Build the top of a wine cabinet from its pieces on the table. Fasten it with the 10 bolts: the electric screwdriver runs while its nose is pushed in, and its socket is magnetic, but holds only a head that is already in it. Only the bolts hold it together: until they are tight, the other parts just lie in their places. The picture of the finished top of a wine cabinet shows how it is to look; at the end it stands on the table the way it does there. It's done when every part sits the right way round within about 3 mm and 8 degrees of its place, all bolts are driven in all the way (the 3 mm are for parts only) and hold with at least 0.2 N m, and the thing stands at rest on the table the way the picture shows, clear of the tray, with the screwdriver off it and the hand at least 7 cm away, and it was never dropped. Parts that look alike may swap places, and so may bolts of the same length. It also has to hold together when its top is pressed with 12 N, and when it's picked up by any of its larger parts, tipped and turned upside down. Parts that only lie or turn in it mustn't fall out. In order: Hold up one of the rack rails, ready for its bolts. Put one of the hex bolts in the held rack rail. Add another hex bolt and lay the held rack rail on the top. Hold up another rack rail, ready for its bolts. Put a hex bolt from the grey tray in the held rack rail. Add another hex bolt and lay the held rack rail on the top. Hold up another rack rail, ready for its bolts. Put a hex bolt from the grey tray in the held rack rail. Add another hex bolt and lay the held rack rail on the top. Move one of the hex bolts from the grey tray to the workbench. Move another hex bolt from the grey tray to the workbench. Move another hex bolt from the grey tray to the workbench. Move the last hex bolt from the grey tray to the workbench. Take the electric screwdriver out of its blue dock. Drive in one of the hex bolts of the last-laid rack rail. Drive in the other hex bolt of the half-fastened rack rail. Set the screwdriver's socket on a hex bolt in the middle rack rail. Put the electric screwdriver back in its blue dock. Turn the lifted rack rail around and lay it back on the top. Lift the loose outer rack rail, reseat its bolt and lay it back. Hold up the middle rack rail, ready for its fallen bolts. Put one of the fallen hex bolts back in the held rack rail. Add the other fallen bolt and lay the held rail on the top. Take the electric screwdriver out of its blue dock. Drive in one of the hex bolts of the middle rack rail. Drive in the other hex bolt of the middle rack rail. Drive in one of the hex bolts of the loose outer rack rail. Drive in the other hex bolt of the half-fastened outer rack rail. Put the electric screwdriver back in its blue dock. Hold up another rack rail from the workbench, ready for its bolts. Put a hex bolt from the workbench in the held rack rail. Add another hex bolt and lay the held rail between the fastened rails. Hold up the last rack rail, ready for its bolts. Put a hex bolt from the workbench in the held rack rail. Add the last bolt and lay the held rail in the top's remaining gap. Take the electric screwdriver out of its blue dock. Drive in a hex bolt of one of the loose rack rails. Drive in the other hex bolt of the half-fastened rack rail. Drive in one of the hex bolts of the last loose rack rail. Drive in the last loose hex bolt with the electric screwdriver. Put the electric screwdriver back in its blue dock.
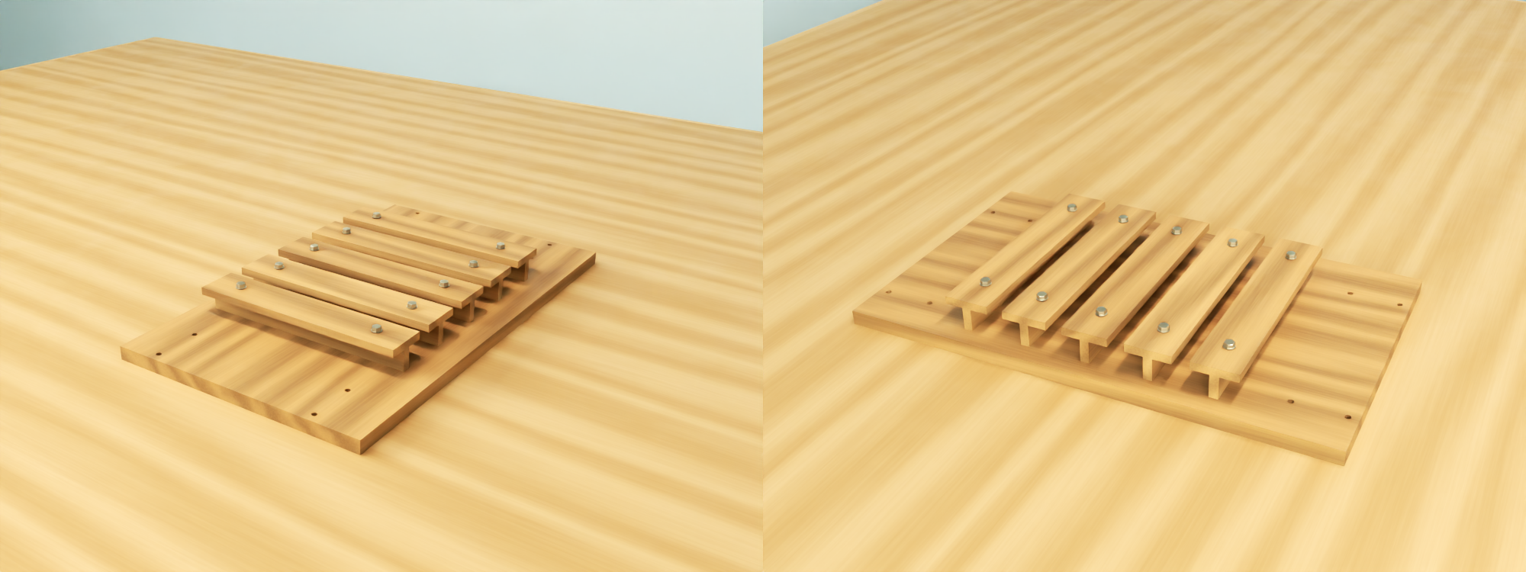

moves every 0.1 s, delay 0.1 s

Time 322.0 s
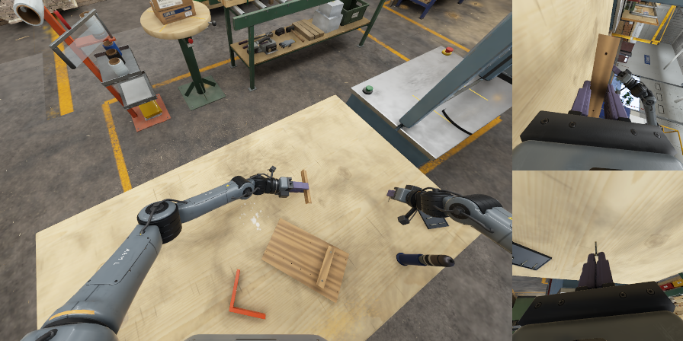C564 R639676311509589545403498524006e643571215 L552674315597522502522403501028e431620271 E500564

R447493500503470500500
R447492500503470500500
R448492499502470501500
R447493498501470501500
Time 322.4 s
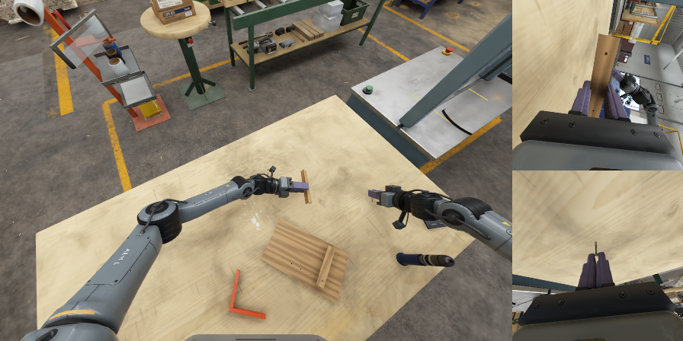C564 R615672311487587548402497478006e643571215 L552674315597522502522403501028e431620271 E500564

R447493498502471500500
R448492497502471500500
R449492496502471500500e497504518
R449492496502470500500
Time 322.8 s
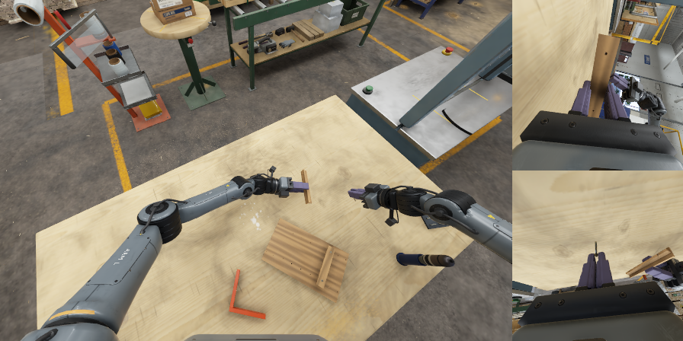C564 R591669309467586539422499438006e642573221 L552674315597522502522403501028e431620271 E500564

R449491496502470500500
R448492495501471501500
R448492496502471501500
R450493496502470500500
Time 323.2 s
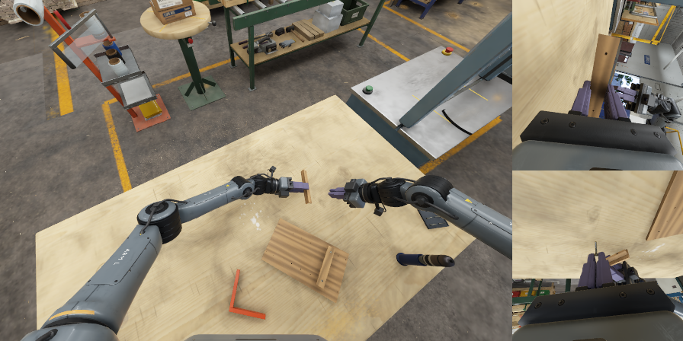C564 R567665307452585523457501410006e638577234 L552674315597522502522403501028e431620271 E500564

R451493496502471500500e482505540
R452494496502472500500
R459500496501477500500
R469506497501483500500
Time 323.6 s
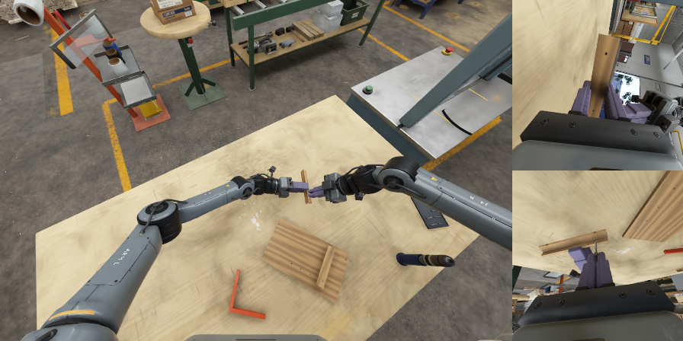C564 R545663305446584503500504400006e629580251 L552674315597522502522403501028e431620271 E500564

R480513498501489500500
R490518499500495500500
R496516499500498500500
R499511500
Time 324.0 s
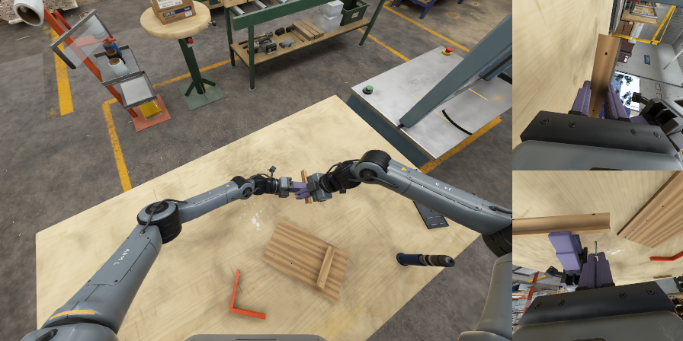C564 R538669304446584496514504401006e624583256 L552674315597522502522403501028e431620271 E500564

hold
R500502500
R500500500
hold
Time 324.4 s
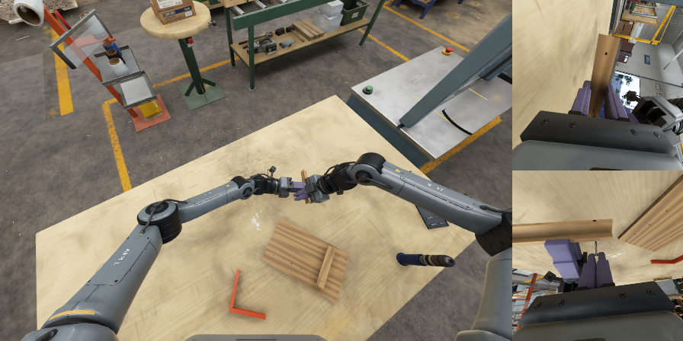C564 R537671304446584496515505401006e624584257 L552674315597522502522403501028e431620271 E500564

hold
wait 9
R501502500500499500500
R503503500501497500500
R504503499
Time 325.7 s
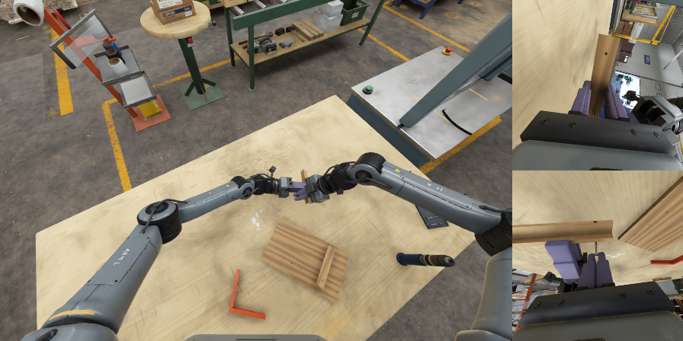C564 R538671304446584496517505402006e624584257 L552674315597522502522403501028e431620271 E500564

R504501500
R503501500
R503500500
R503501500
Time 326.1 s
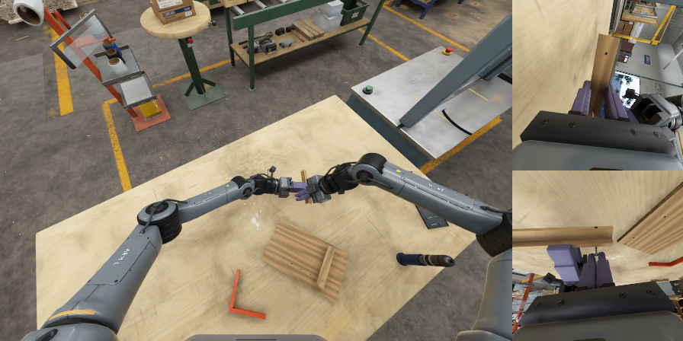C564 R540672304446584496517506402006e625584256 L552674315597522502522403501028e431620271 E500564

R503501500
R502501500
R502500500
hold
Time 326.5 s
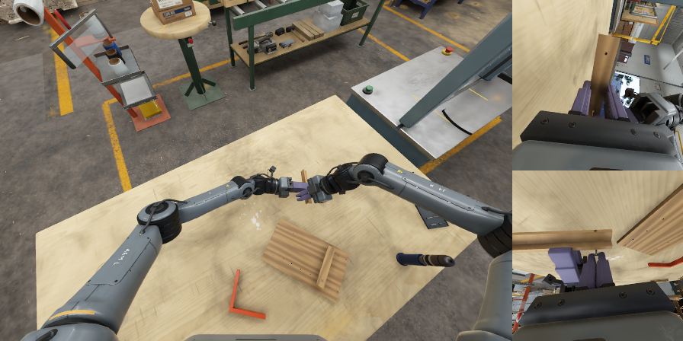C564 R541672304446584495517506402006e625584256 L552674315597522502522403501028e431620271 E500564

R501500501
hold
hold
R500500500
R502500500
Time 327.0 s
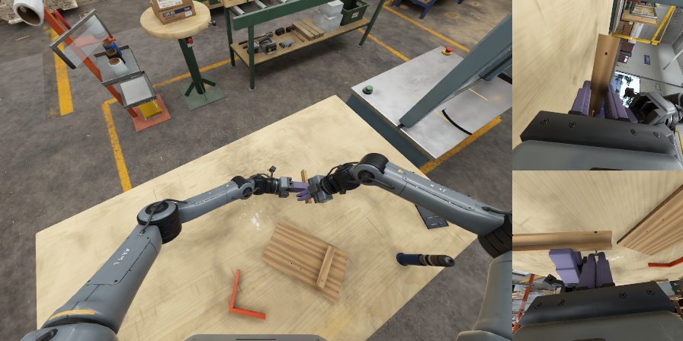C564 R541672304446584495517506402006e625584256 L552674315597522502522403501028e431620271 E500564

R504501500
R506501501
R506501501
R506501500
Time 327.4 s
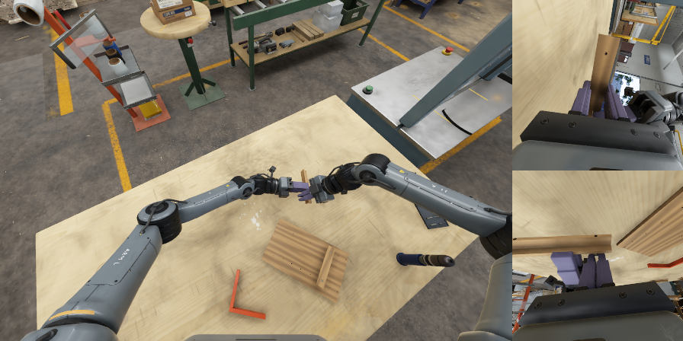C564 R543673304446584495517505402006e626584255 L552674315597522502522403501028e431620271 E500564

R505501500
R503501500
hold
hold
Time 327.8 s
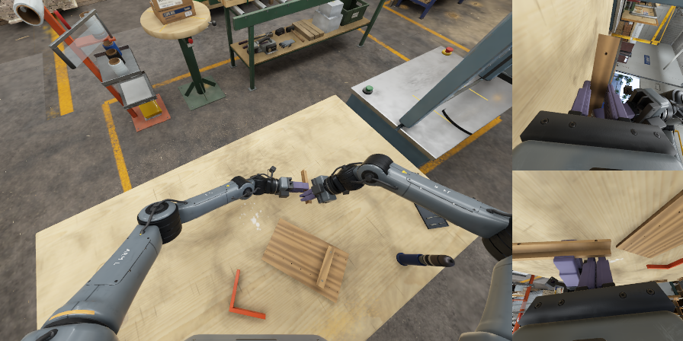C564 R544673304446584495517506402006e626584254 L552674315597522502522403501028e431620271 E500564

hold
hold
hold
R500500500500500500515
R500500500500500500508
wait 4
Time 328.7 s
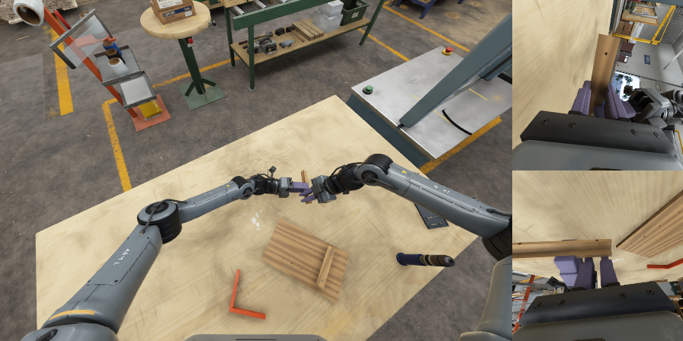C564 R544673304446584496517506402014e626584254 L552674315597522502522403501028e431620271 E500564

hold
R501499500
R501496500
R503490500
R505483500500502500500
R513480500499507500500
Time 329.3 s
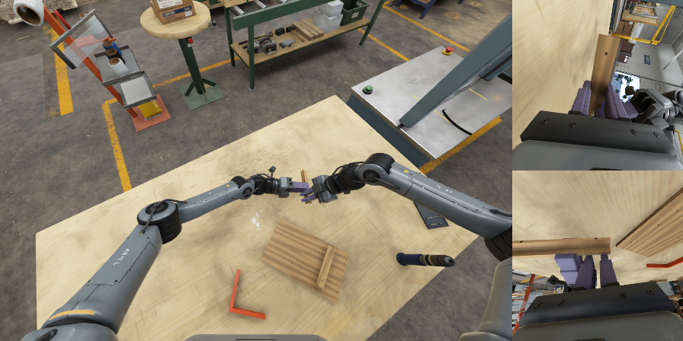C564 R545670304446584496517506402014e628582253 L552674315597522502522403501028e431620271 E500564

R523482500499512500500
R534490499499519500500e521488468
R543499499498525501500
R548504498498529501500
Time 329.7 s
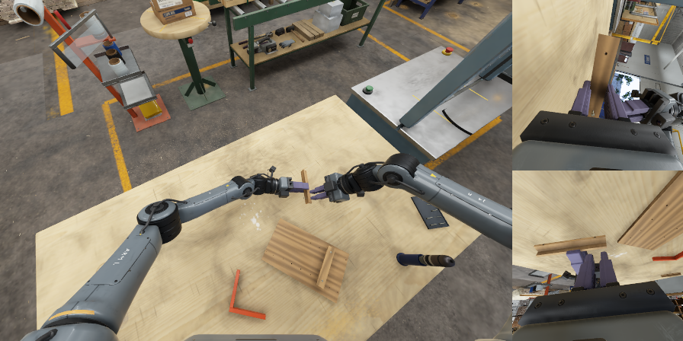C564 R557664304447584507493504400014e636577239 L552674315597522502522403501028e431620271 E500564

R550507498498530500500
R552508499498531500500
R553508499498531501500
R553508498498530501500
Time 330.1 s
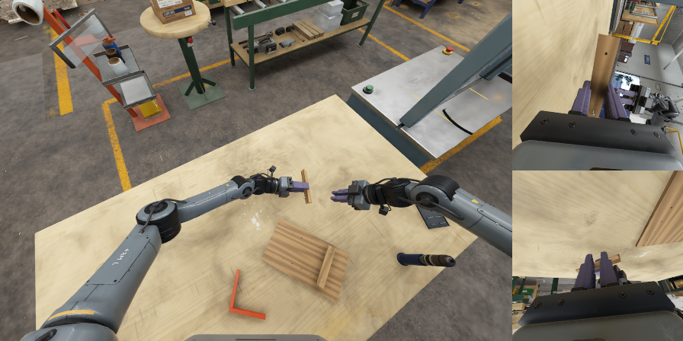C564 R580666304454585528449501414014e642572221 L552673315597522502522403501028e431619271 E500564

R552508498498530500500
R552508498498531500500
R553509497498531500500
R553509497497531500500
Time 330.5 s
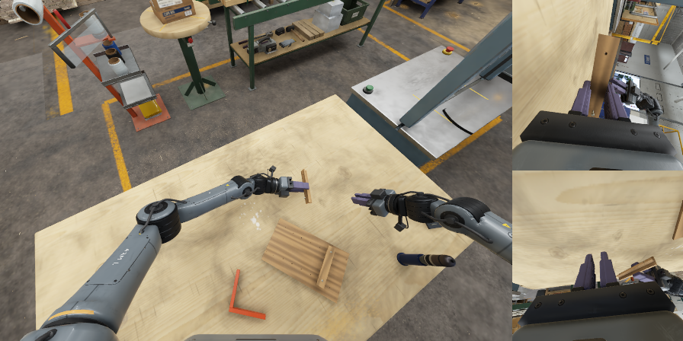C564 R604670303471585543415498447014e644568210 L552673315597522502522403501028e431619271 E500564

R553507497498531500500
R554507496498531500500
R554508494498530500500
R554508494498530500500
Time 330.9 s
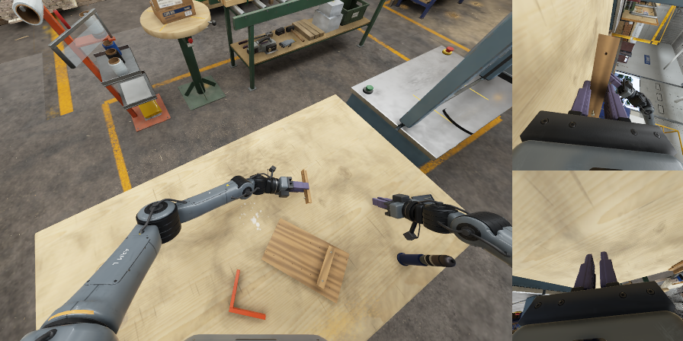C564 R629673301492587549400496492014e644566206 L552673315597522502522403501028e431619271 E500564

R553508494498531500500
R553508494498531500500
R552509494497530500500
R553508493497531500500
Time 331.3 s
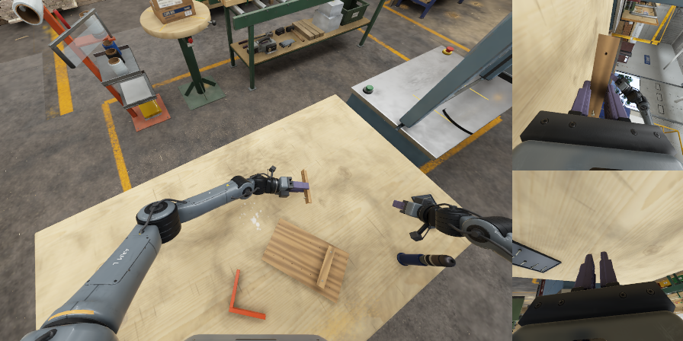C564 R653677298514589544408496538014e644567208 L552673315597522502522403501028e431619271 E500564

R553507493498531500500
R553508492498530499500
R551508492497530499500e497510523
R550508492497531500500
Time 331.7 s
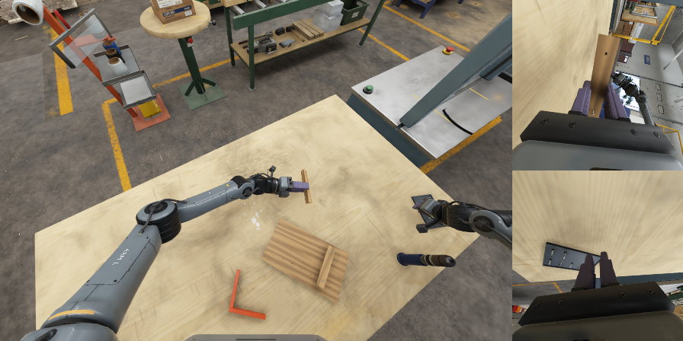C564 R677681294532590530435498576014e643571215 L552673315597522502522403501028e431619271 E500564

R551508493498531500500
R549508492498529500500e491519535
R544507492498527500500
R536504495498522500500
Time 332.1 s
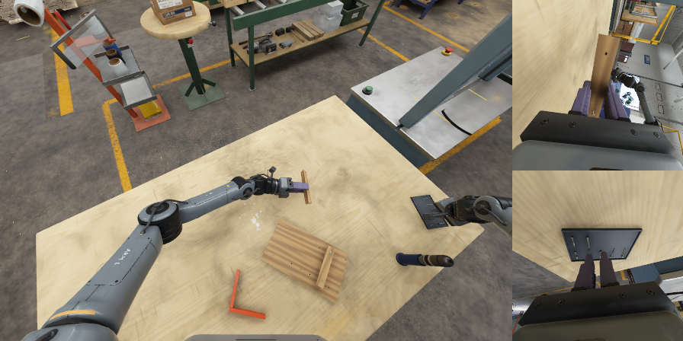C564 R699686290541591510475501597014e639580230 L552675314597522502522403501028e431620271 E500564

R525503495498516500500
R514502497499509500500
R505501499
hold
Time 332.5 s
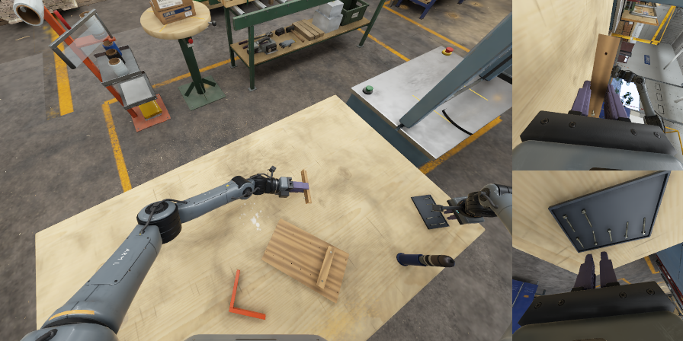C564 R708686288541591499496502600014e634586240 L552674315597522502522403501028e431620271 E500564

hold
hold
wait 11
R500502500
R499505500500501500500
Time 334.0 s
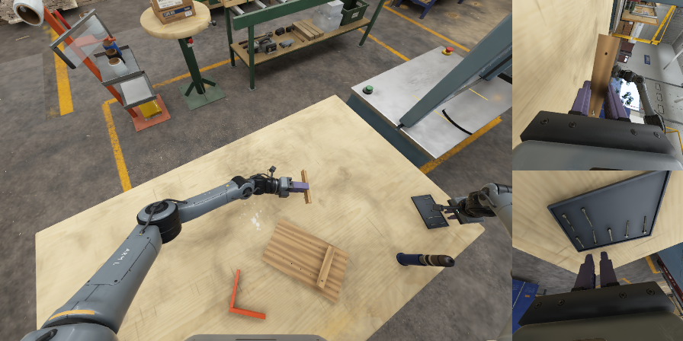C564 R708686288541591499496503600014e634586240 L552674315597522502522403501028e431620271 E500564

R499510501
R500513501
R499513500
R500510500
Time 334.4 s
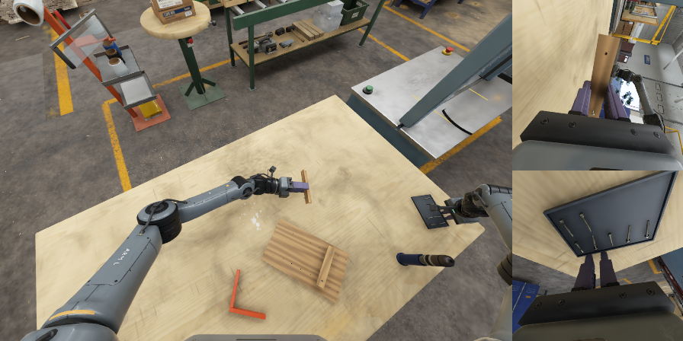C564 R708691288541591499497502600014e631590243 L552674315597522502522403501028e431620271 E500564

R500507500500501499500
R500505501
R500503501500500500500
hold
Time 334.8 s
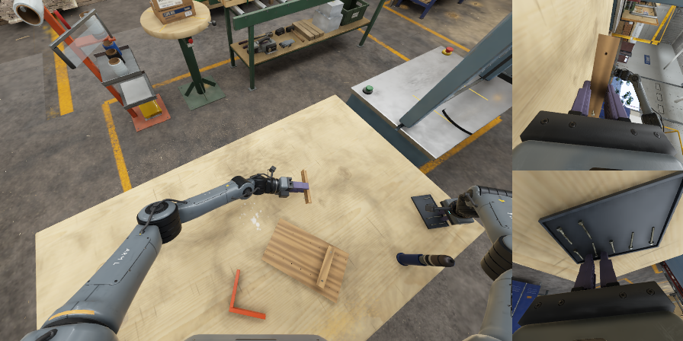C564 R708694288542591499498503600013e629593245 L552674315597522502522403501028e431620271 E500564

hold
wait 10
R500501499500500500486
hold
hold
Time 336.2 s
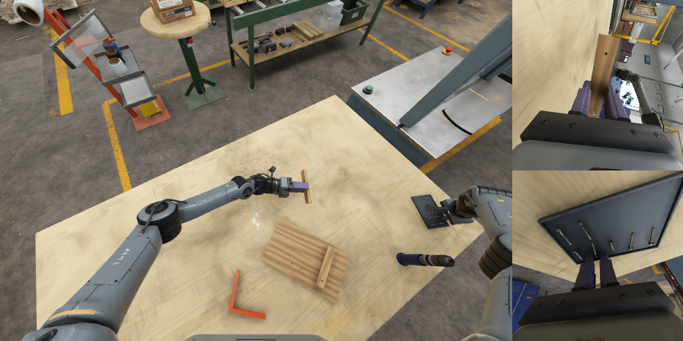C564 R708694288541591499497502600014e629593245 L552674315597522502522403501028e431620271 E500564

hold
hold
hold
hold
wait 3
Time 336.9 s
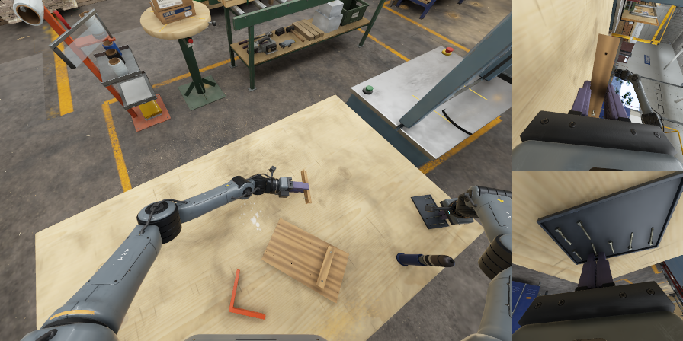C564 R708694288542591499497502600006e629593245 L552674315597522502522403501028e431620271 E500564

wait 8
R500500499
R499498499
R498493500500499500500
R497485502500498500500
R491480504500494500500
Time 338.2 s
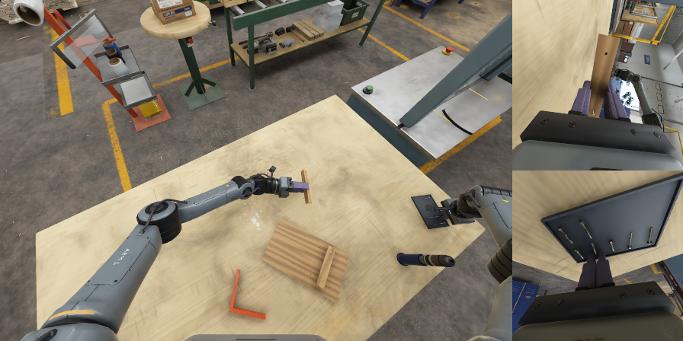C564 R707690288542591499496503600006e632589242 L552674315597522502522403501028e431620271 E500564

R480480507501488500500
R469484510501483501500
R459489513502479501500
R453492516502476501500
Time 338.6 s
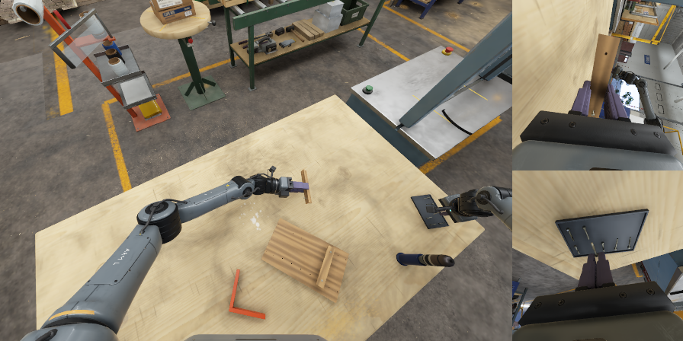C564 R695683293540591511472501596006e640578227 L552674315597522502522403501028e431620271 E500564

R451493515502474500500
R451494515502474500500
R451494515502474501500
R451494516502474501500
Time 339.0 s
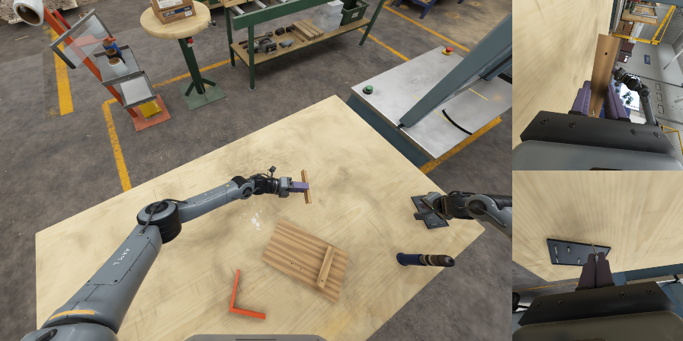C564 R673680300533590528437498577006e643573218 L552674315597522502522403501028e431620271 E500564

R451493516502474501500
R450493515502474501500
R450493514502474500500
R450493513502474500500
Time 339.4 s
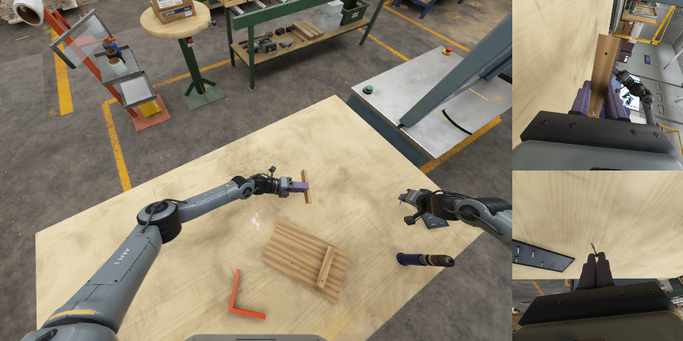C564 R651676307518589541411496546006e643571215 L552674315597522502522403501028e431620271 E500564

R450493513501474501500
R449493513502474501500
R450493513502475500500
R450494513502475500500
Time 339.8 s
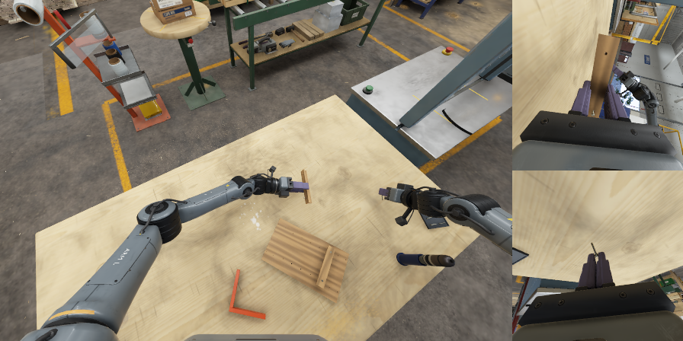C564 R628673313500588547400496508006e643571216 L552674315597522502522403501028e431620271 E500564

R450493513502474501500e498502515
R450492513502474501500
R451492513502474500500
R450494511501474500500
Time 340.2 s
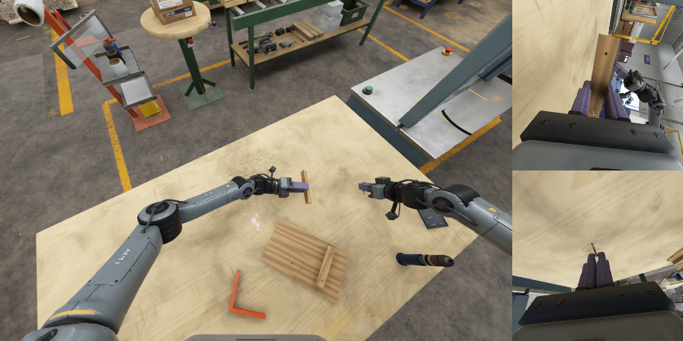C564 R605671319481587546405496469006e641574223 L553675315597522502522403501028e432620271 E500564

R450493512502475500500
R451493512502475500500e492504527
R451493510501474500500
R451492510501474500500
